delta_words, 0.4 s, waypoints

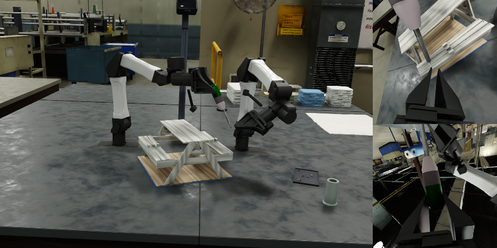R 124 268 1470, 87 -7 -49, 49 -2 87, 35. L 221 403 1446, -78 60 -18, 25 56 79, 14. Camera 589, 1 27 96, 100 -3 0

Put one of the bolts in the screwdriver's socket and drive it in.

R left 11 up 5 away 17 ccw 1 tipleft 2 close 10 L left 17 down 5 away 34 tipnear 22 cw 19 tipright 7
